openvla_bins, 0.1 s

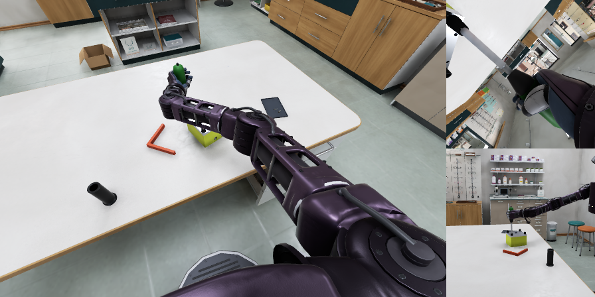R -127 -260 677, 58 -60 55, -82 -40 42, 0, tips 12 38 99, 17 36 103, 5 27 99, -10 38 102, -25 41 91. Base. Head -18 54. Camera 1396, 0 -59 -81

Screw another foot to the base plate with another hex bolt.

129 129 127 128 128 128 0 128 128 128 128 128 128 128 128 128 128 128 128 128 128 128 128 128 128 128 128
